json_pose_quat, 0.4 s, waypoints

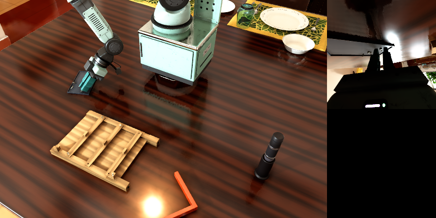R 287 -288 22, 57 -36 -74, 54 84 0, 14. Camera 919 451 813, -61 -34 -71, -49 87 0
{"arm": {"position": [0.287, -0.288, 0.022], "rotation": [0.347, 0.264, 0.894, -0.101], "gripper": 0.014}}

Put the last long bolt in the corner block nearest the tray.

{"arm": {"gripper": 0.000}}
